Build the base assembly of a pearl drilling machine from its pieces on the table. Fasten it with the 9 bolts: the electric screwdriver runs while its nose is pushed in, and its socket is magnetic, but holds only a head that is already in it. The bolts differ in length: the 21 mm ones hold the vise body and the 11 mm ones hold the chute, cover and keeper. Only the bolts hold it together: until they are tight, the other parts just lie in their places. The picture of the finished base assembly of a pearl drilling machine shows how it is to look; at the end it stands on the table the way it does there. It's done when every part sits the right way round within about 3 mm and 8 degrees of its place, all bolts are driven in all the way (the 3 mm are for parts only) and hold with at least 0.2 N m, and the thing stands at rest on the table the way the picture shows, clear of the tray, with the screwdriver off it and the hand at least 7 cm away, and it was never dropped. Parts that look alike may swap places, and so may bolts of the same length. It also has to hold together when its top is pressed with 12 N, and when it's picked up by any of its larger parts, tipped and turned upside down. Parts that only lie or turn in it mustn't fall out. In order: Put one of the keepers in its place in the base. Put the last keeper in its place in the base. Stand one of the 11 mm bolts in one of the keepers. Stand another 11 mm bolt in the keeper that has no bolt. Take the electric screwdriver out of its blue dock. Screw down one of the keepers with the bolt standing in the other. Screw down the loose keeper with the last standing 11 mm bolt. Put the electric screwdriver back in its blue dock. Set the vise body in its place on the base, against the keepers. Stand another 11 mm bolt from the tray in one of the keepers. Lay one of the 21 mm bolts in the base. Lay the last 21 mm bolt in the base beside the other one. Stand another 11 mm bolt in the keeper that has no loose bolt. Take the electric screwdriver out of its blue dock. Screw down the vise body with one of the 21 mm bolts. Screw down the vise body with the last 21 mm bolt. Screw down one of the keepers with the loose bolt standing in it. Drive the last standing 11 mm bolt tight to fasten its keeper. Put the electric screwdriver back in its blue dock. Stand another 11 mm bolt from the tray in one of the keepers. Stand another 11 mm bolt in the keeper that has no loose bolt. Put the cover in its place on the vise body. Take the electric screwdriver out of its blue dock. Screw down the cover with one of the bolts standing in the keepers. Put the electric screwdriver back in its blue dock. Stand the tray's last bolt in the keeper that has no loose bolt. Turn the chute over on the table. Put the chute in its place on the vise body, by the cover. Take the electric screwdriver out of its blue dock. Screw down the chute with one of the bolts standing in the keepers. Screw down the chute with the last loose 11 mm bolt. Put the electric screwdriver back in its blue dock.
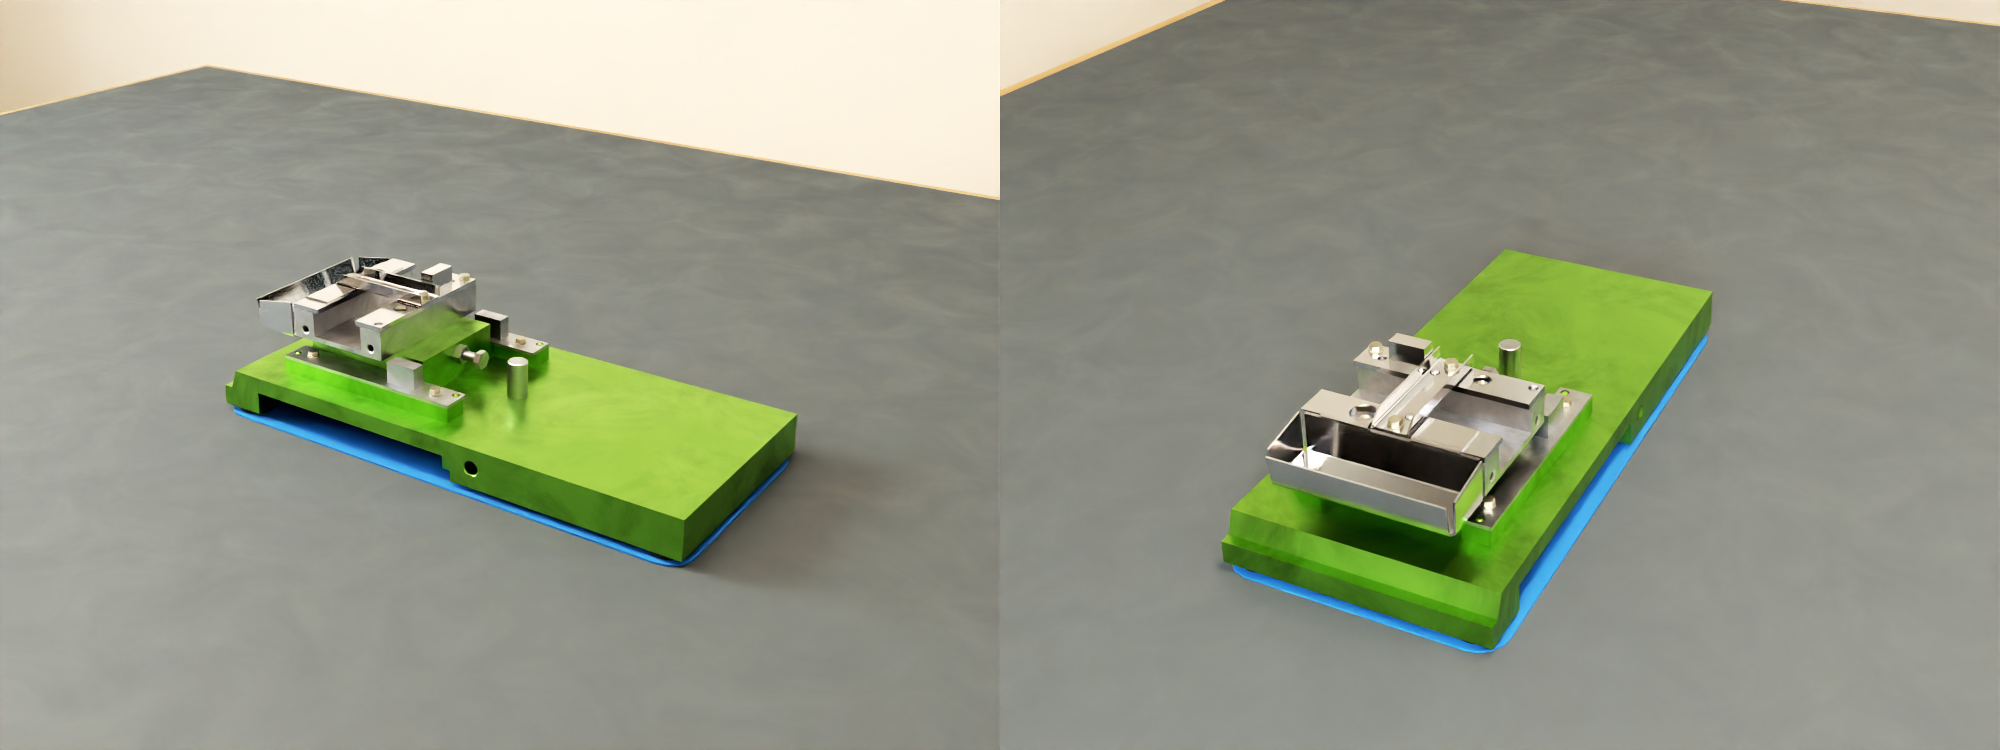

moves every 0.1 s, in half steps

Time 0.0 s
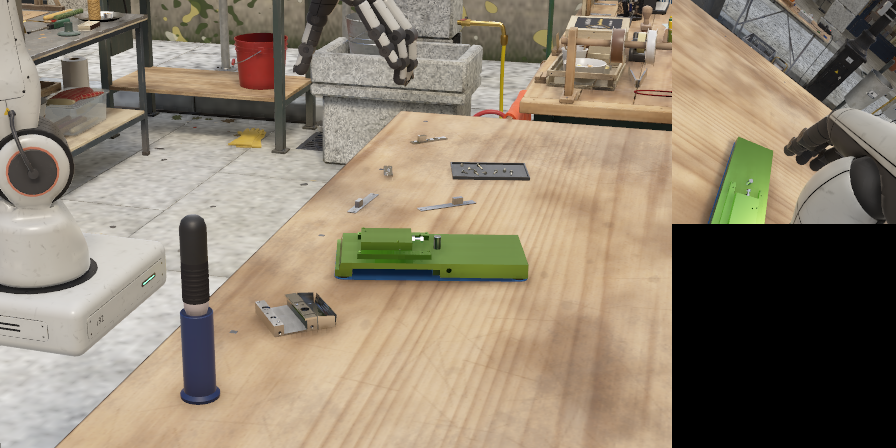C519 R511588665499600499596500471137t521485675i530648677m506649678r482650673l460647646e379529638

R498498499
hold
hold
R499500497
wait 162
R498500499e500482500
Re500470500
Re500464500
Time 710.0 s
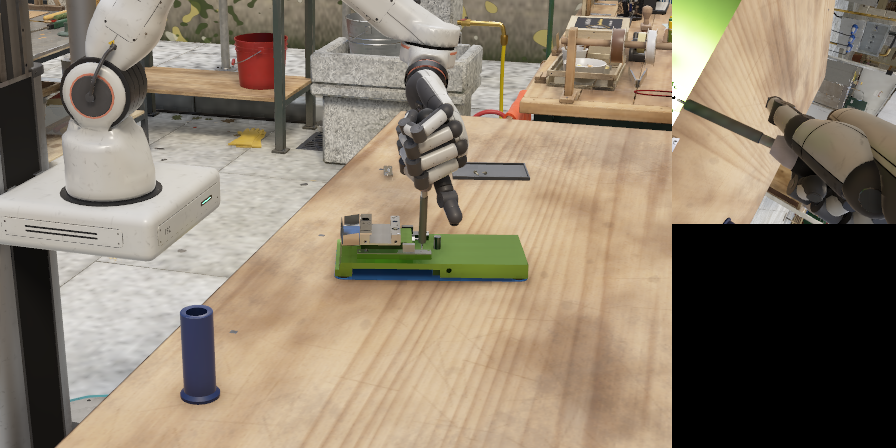C519 R521622621432545442571519432000t593635613i531549591m508549578r483549573l460553582e453526692

R496502500
R497502501
R499502502
hold
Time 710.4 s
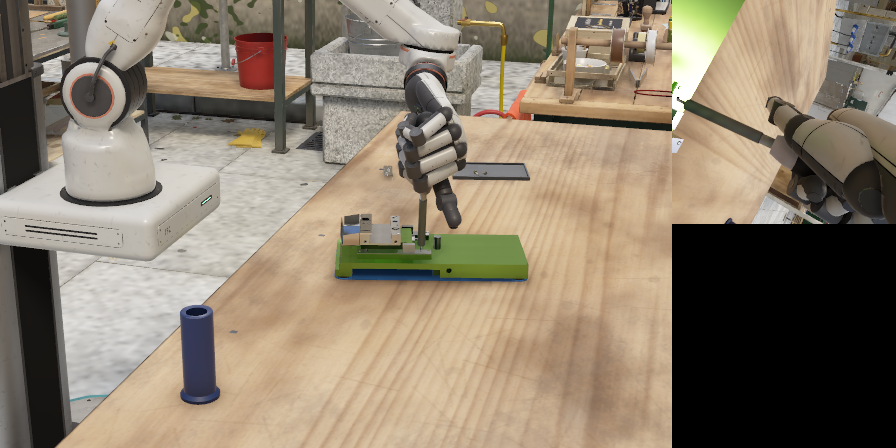C519 R521623621432544442571519432000t593635613i531549591m508549578r483549573l460553582e454527691

R498500499
R498502499
R498498499
hold
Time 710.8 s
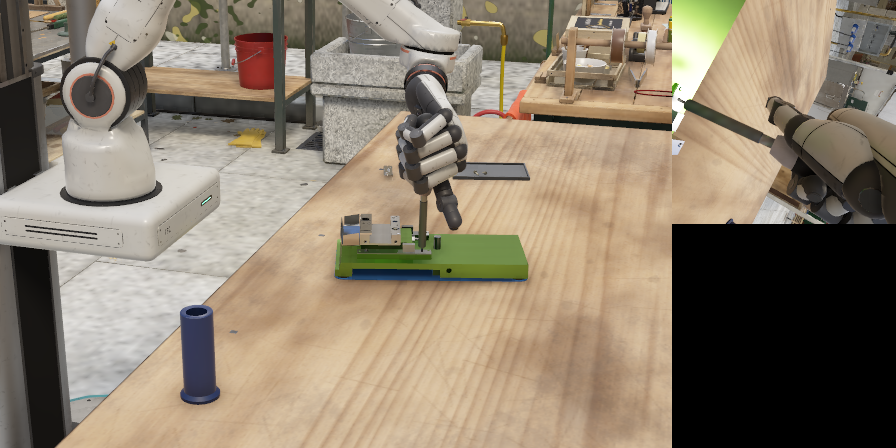C519 R521623621432545442570519432000t593635613i531549591m508549578r483549573l460553582e454527691

R497494501
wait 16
R498498499
hold
R499498497
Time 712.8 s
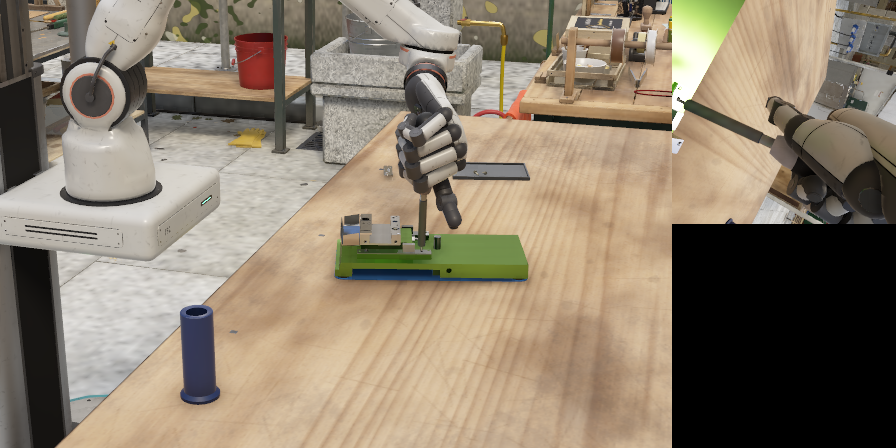C519 R521623621432545442571519432000t593635613i531549591m508549578r483549573l460553582e454527691

R499500497
R499498497
R499498497
R499498497
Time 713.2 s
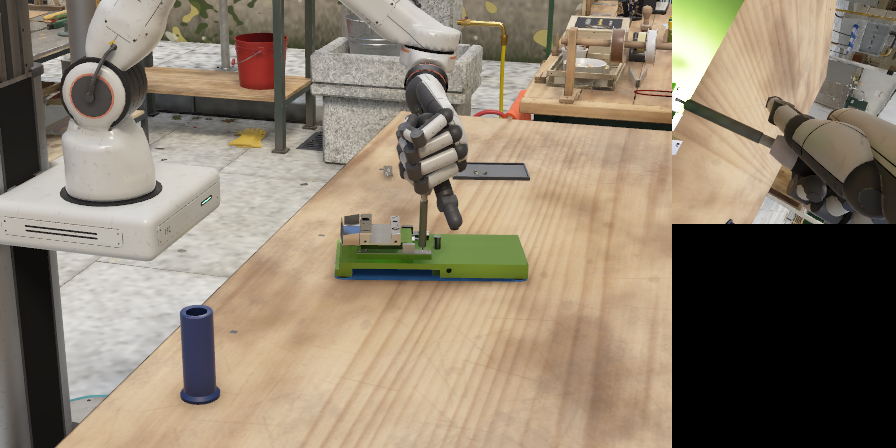C519 R521623621432545442571519432000t593635613i531549591m508549578r483549573l460553582e454527691

hold
R499498497
R497500497
R497500497
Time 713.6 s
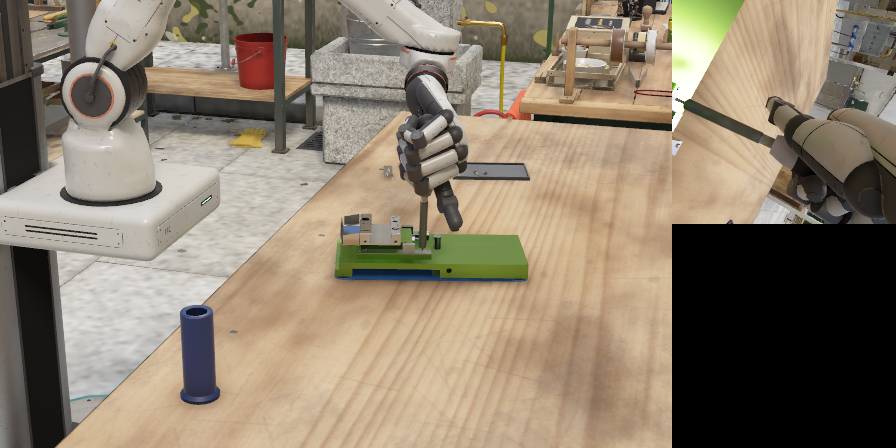C519 R521624620432545442571519432000t593635613i531549591m508549578r483549573l460553582e454527691

hold
R498498499498500499500
R499494508492500499500
R497492518486500498500
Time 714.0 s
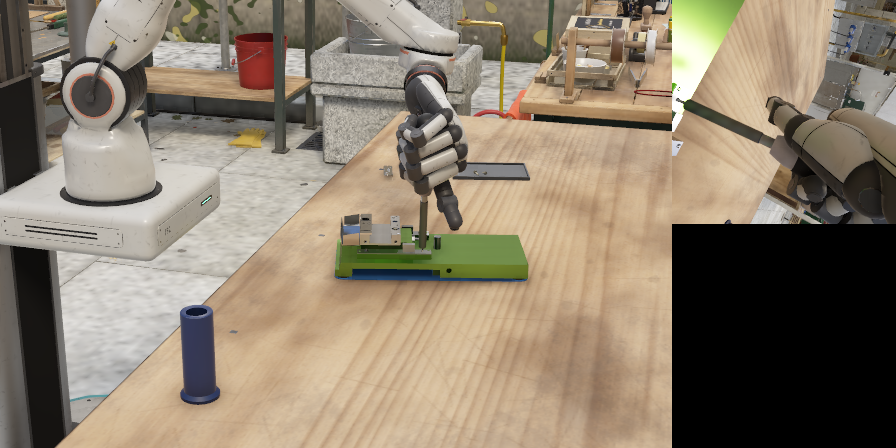C519 R522623621432543440571517432000t593635613i531549591m508549578r483549573l460553582e454527691

R497494523481500499500
R500496522480502500500
R500496522482502501500
R498494521483502499500
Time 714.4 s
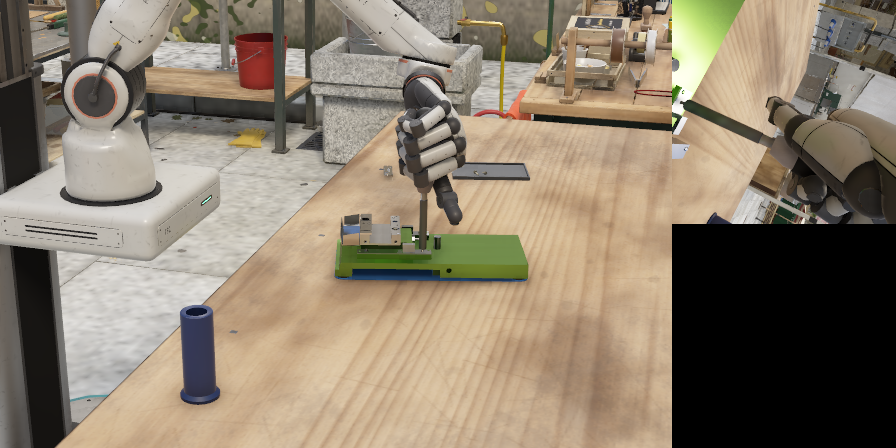C519 R522622626432535435571508430000t593635613i531549591m508549578r483549573l460553582e457528694

R497496523483502499500
R498498521485502500500
R499500513490500502500
hold
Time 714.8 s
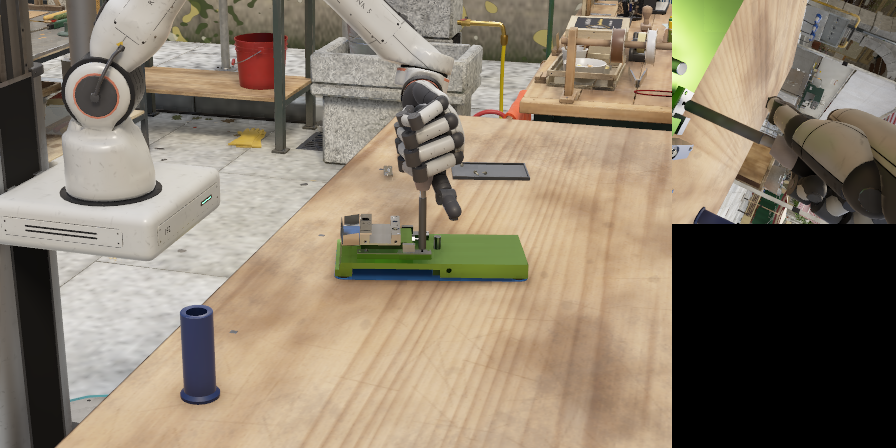C519 R522621629432529432571501430000t593635613i531549591m508549578r483549572l460553582e460530697

hold
R498500499500502500500
hold
hold
R498502499
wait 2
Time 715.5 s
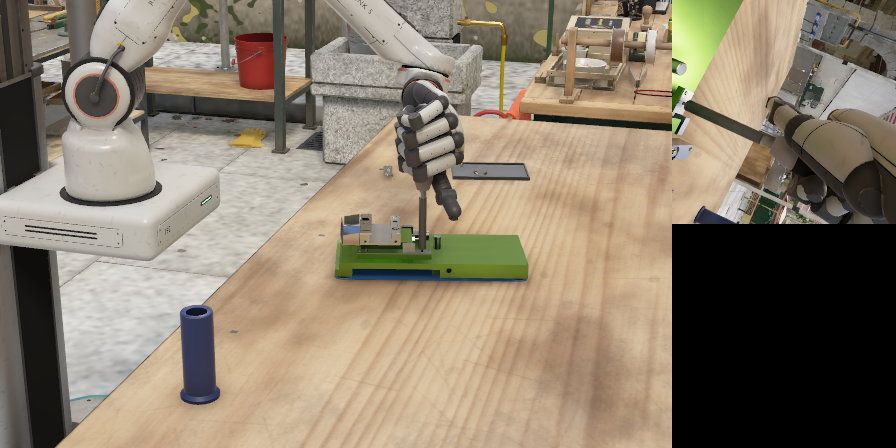C519 R521621629432529433571501429000t593635613i531549591m508549578r483549572l460553582e460530697

hold
hold
hold
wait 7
R498504499
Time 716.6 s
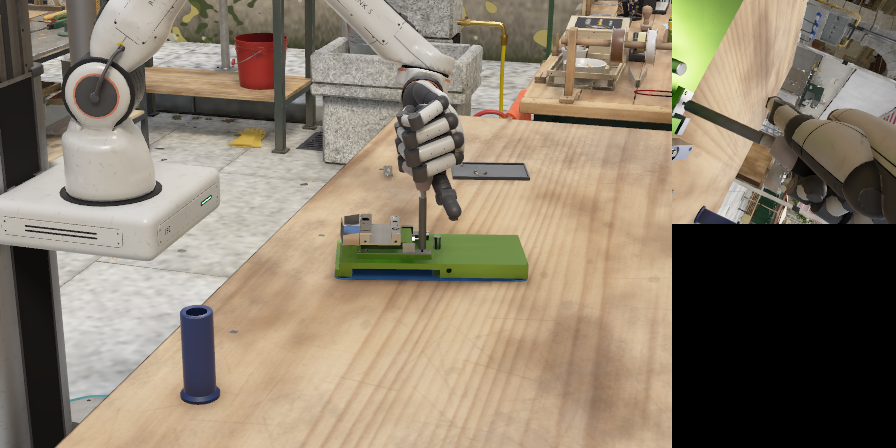C519 R521621629432529433571501429000t593635613i531549591m508549578r483549572l460553582e460530697

hold
hold
R498504499
hold
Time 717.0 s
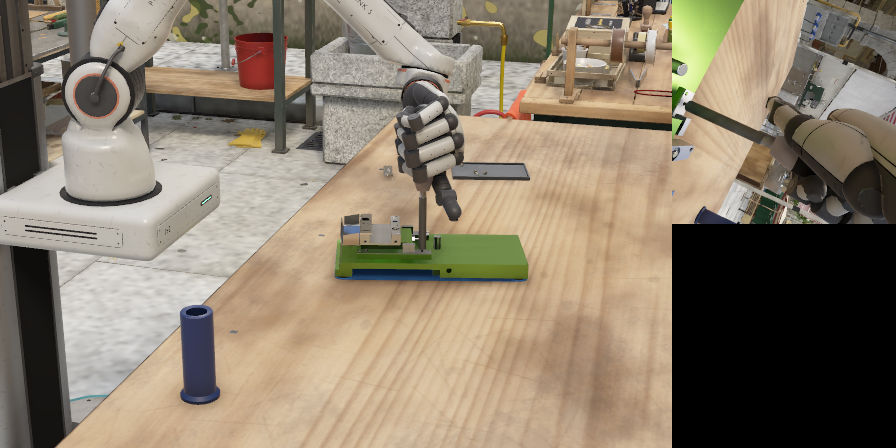C519 R521621629432529433571501429000t593635613i531549591m508549578r483549572l460553582e460530697

hold
R498504499
hold
hold
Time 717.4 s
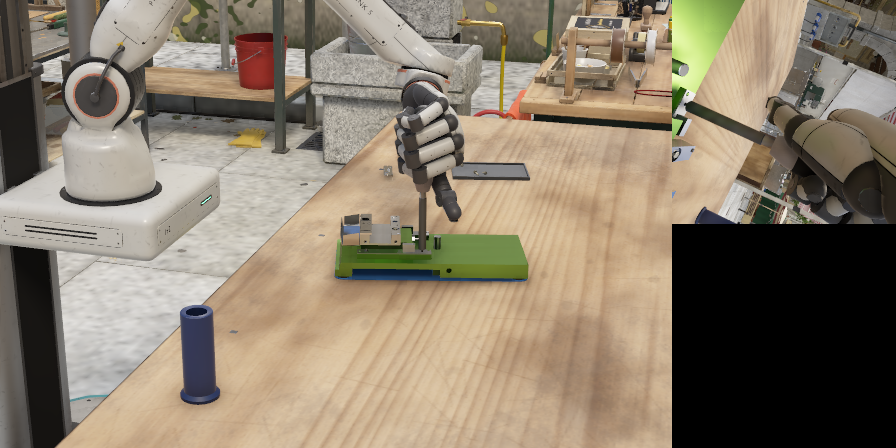C519 R521621629432529433571501429000t593635613i531549591m508549578r483549572l460553582e460531697

R499504502
hold
R498504499
R498504499
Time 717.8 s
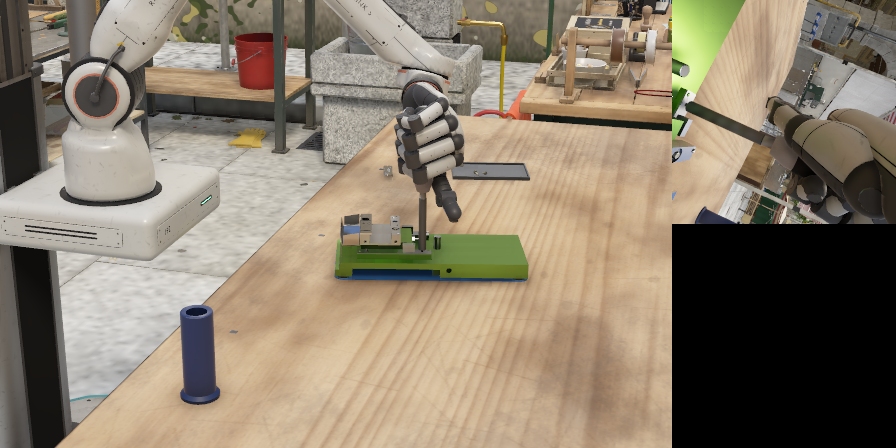C519 R521621629432529433571501429000t593635613i531549591m508549578r483549572l460553582e461531697

R498506499
hold
hold
hold
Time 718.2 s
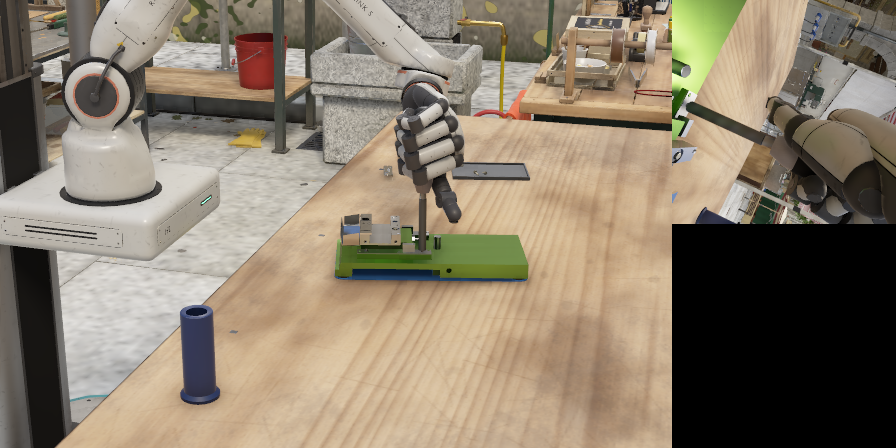C519 R521622629432529433571501429000t593635613i531549591m508549578r483549572l460553582e461531697

hold
hold
hold
R498506499
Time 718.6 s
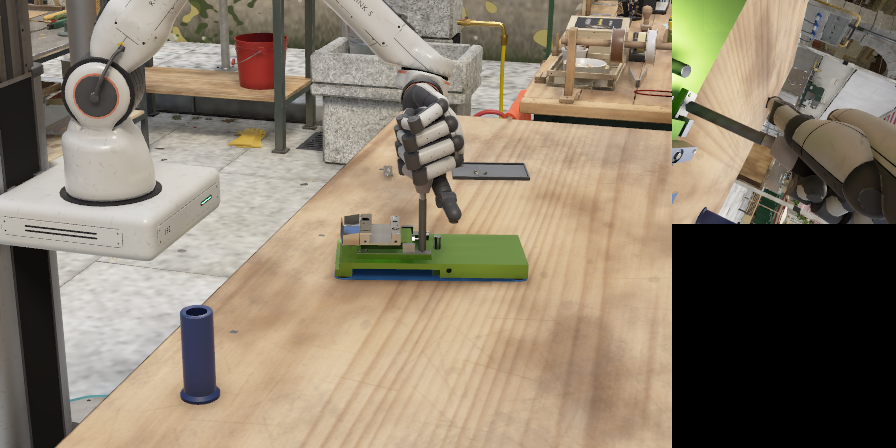C519 R521622629432529433571501429000t593635613i531549591m508549578r483549572l460553582e461531697

hold
hold
hold
hold
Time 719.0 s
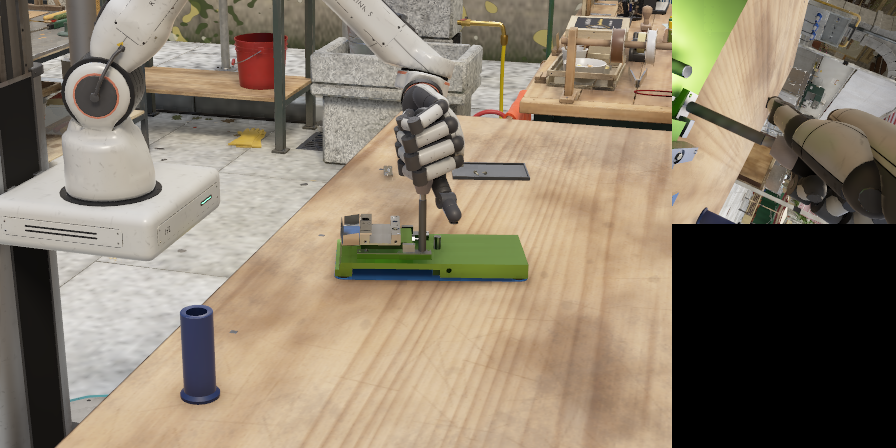C519 R521622629432530433571501429000t593635613i531549591m508549578r483549572l460553582e461531697

R499504502
R499506502
hold
R498504499
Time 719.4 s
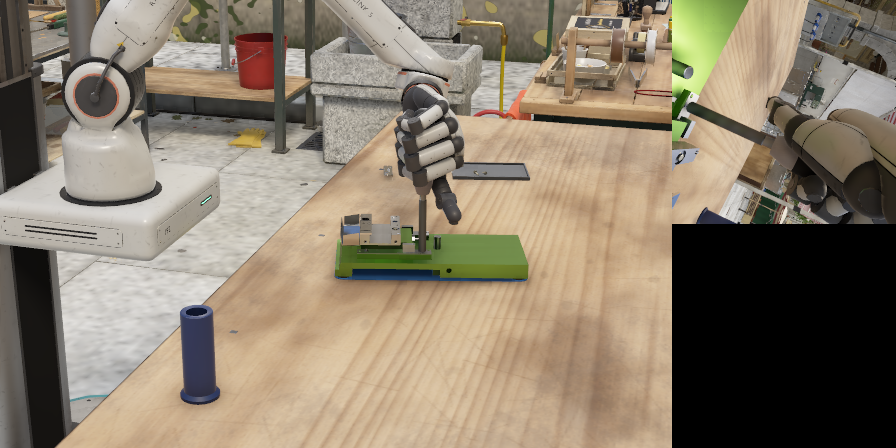C519 R522622629432529433571501429000t593635613i531549591m508549578r483549572l460553582e461531697

R498504499
hold
hold
R497506501r500501497
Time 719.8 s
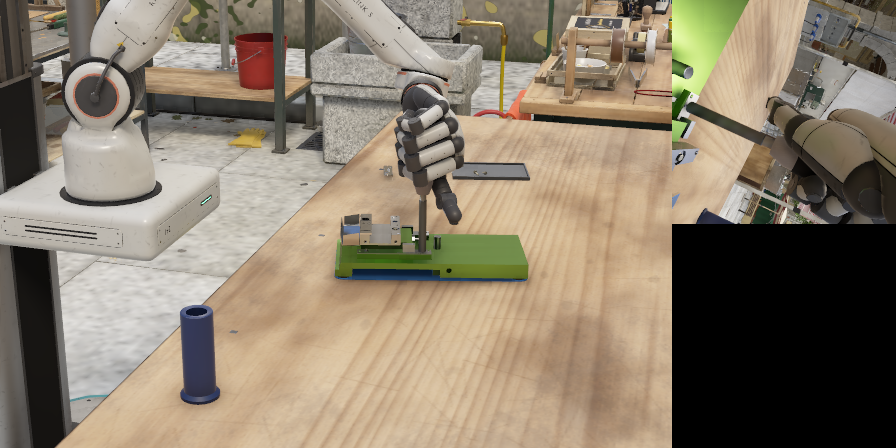C519 R522622629432530432571501429000t593635613i531549592m508549578r483549573l460553582e461531697

hold
hold
hold
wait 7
R498498499
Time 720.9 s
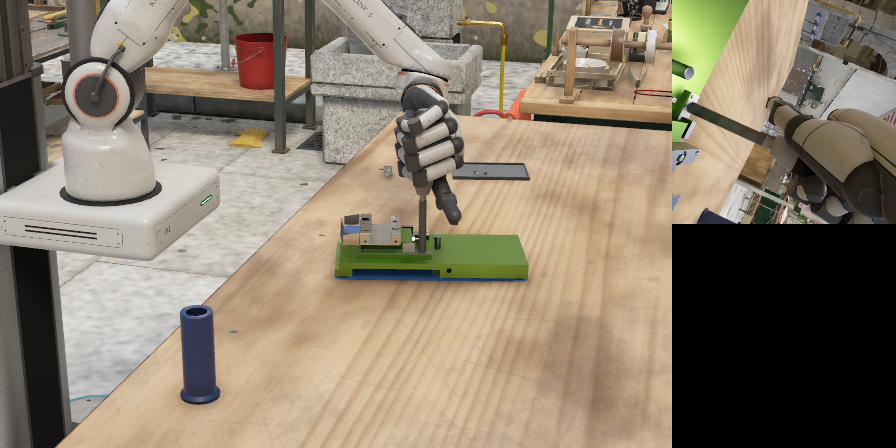C519 R522622629432530433571501429000t593635613i531549592m508549578r483549572l460553582e461531697

R496488498
R496482498
R496476498
R498478499
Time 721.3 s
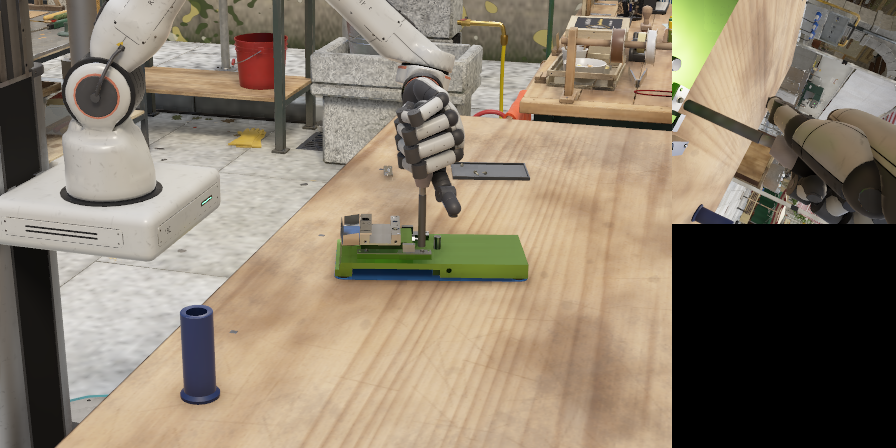C519 R521619629432529433571501429000t593635613i531549592m508549578r484549572l460553582e459530697

R498488499
hold
hold
hold
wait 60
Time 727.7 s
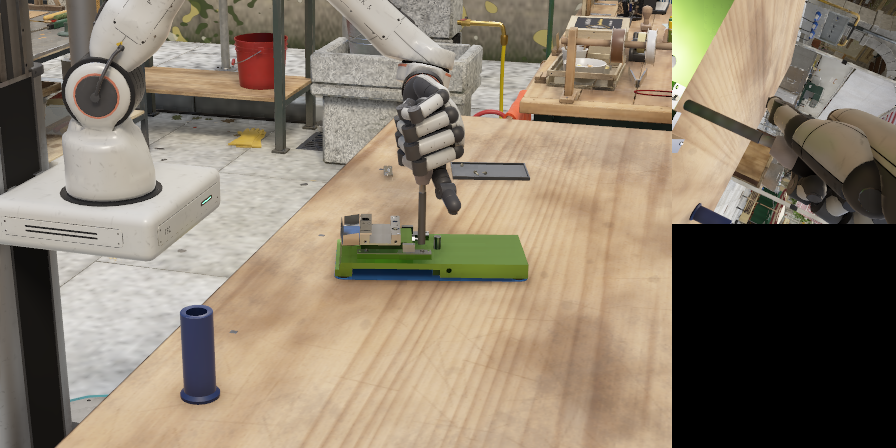C519 R521618629432528433570501429000t593635613i531549592m508549578r484549572l460553582e459530697

R496484494
R493460486
R486444466503504499500
R475444440503512499500
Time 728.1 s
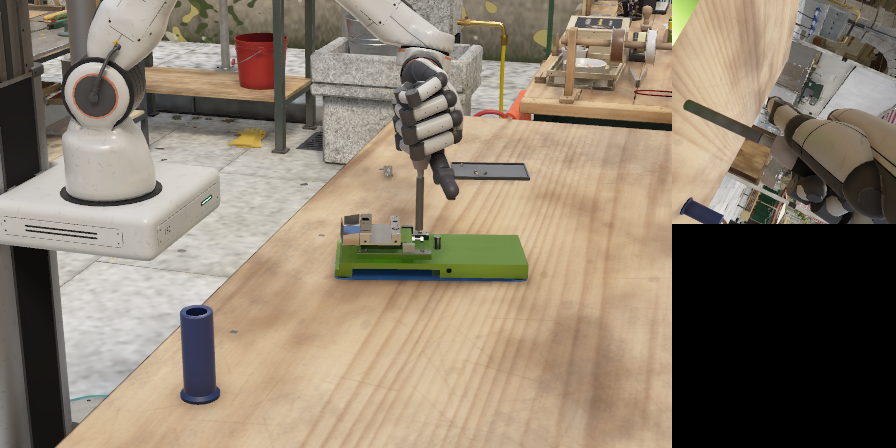C519 R519610624430528434569502428000t593635613i531549592m508549578r484549572l460553582e455527696

R470454422501518498500
R467462414501520498500
R464470415501520498500
R459476418500520500500
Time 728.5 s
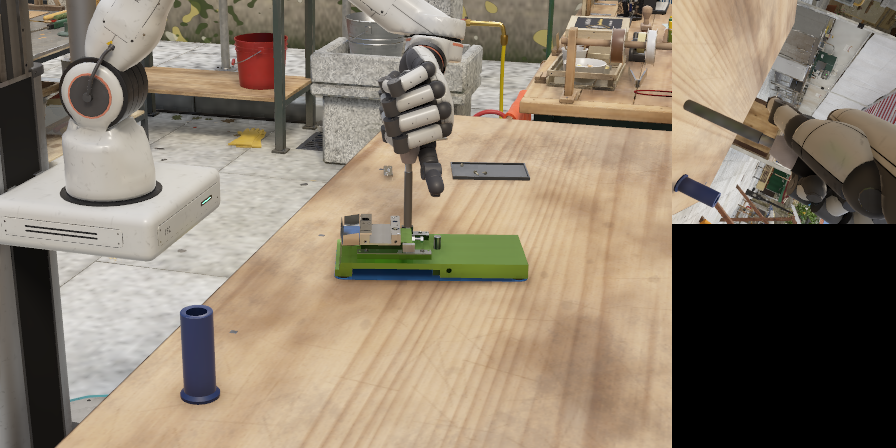C519 R511603606421529446557502418000t593635613i531549592m508549578r484549572l460553582e454527689

R454480420498520499500
R450482423498522499500
R449484424500522500500
R450486427500522500500
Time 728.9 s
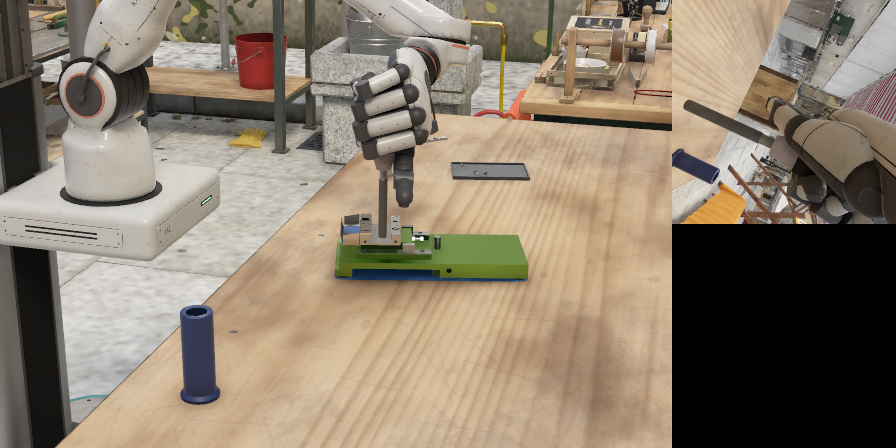C519 R500599590412529461541503409000t593635613i531549592m508549578r484549572l460553582e454529681

R447486430498520499500
R442488432498520499500
R437492432498520499500
R435494432500520500500
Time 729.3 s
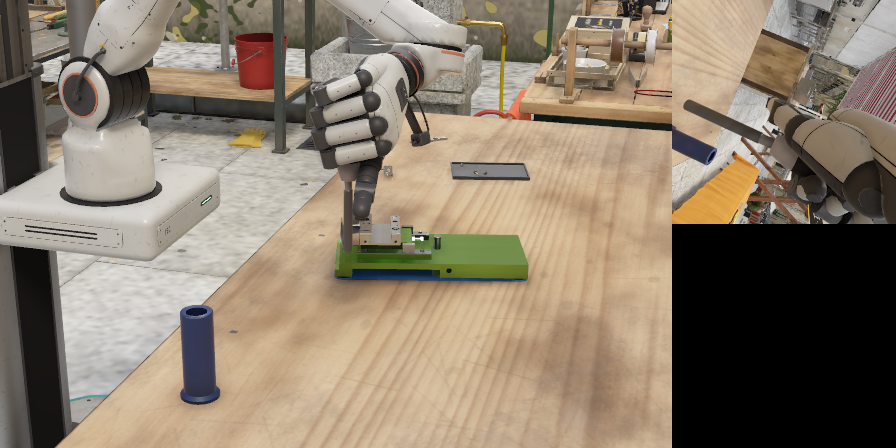C519 R487597576407528476526502403000t593635613i531549592m508549578r484549572l460553582e454531672

R432494435501520498500
R433494437499520497500
R432494441498518499500
R430500445500518500500
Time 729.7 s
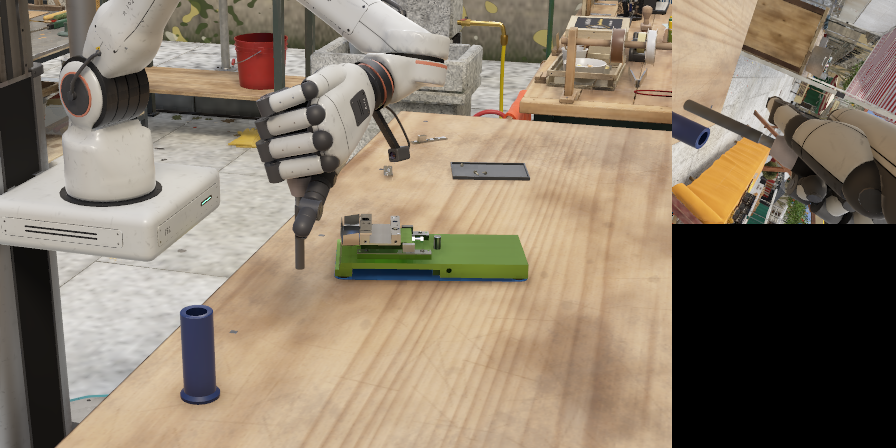C519 R471597563405529491510503401000t593635613i531549591m508549578r484549572l460553582e453534663

R425500447498516499500
R420498447498516499500
R424498453498514499500
R430504460498510499500
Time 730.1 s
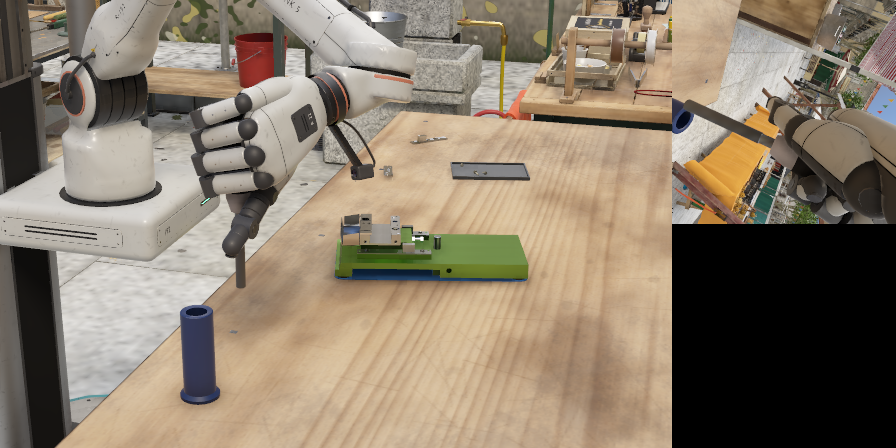C519 R456597553404528503498502400000t593635613i531549591m508549578r484549572l460553582e450537655

R442508467500504500500
R458508476
R475508487
R491502496
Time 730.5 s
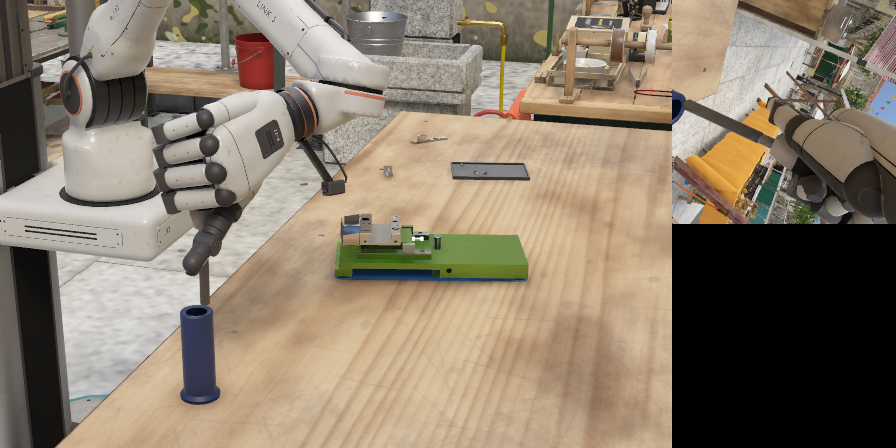C519 R446600547404528505496503400000t593635613i531549591m508549578r484549572l460553582e447537652

hold
R498496504499500497500
R498496504499500497500
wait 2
R499498502499500497500
hold
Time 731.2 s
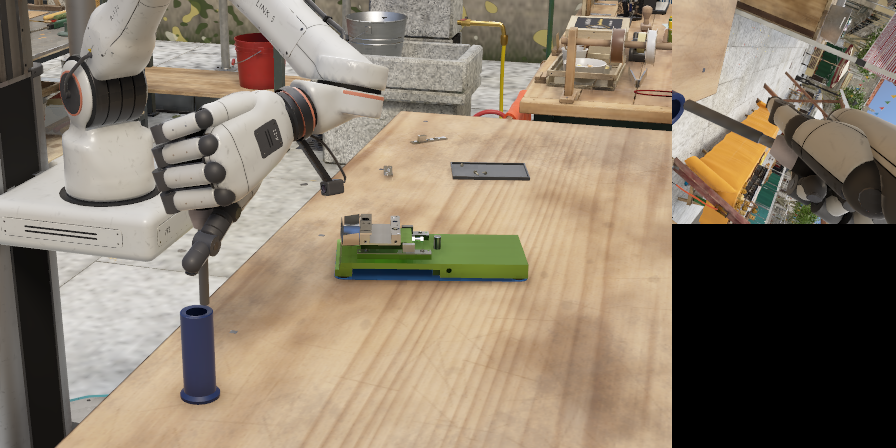C519 R446600547404528505496502400000t593635613i531549591m508549578r484549572l460553582e447537652

hold
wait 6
R498496506498500499500
R494496510
R489498515
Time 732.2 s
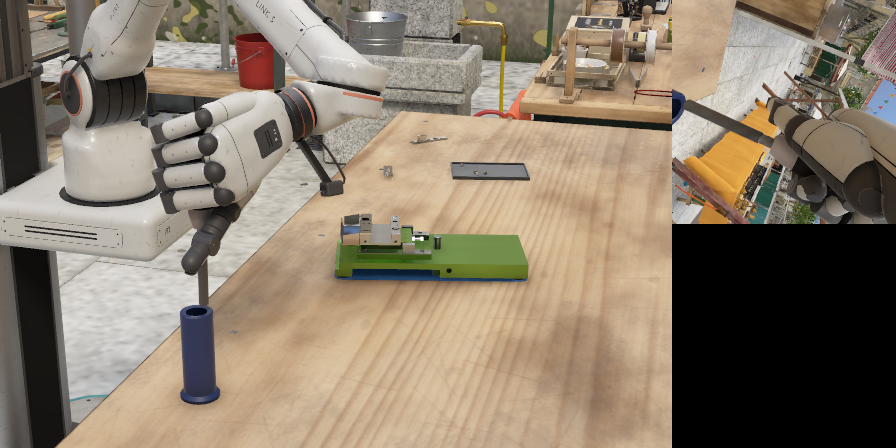C519 R446600548404528504496501400000t593635613i531549591m508549578r484549572l460553582e446536653

R490504513499500497500
R494512508
R498518504
R501530503
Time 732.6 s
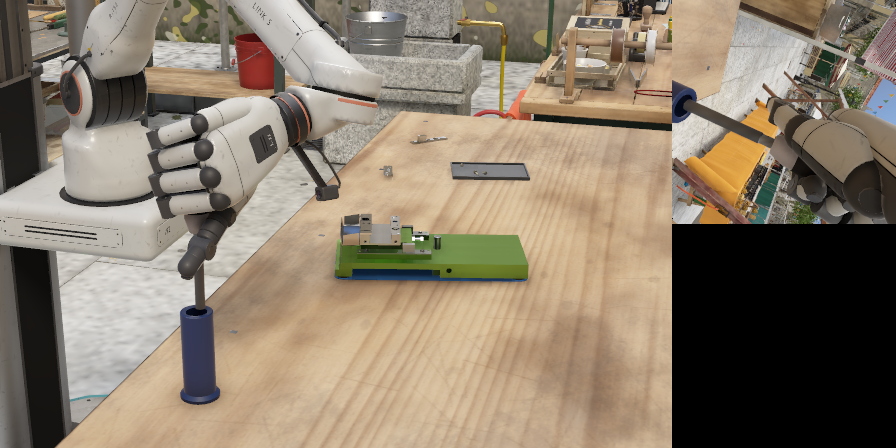C519 R445603549404528504496501400000t593635613i531549591m508549578r484549572l460553582e446536653

R499542502
R498552504
R499554502
R502554501
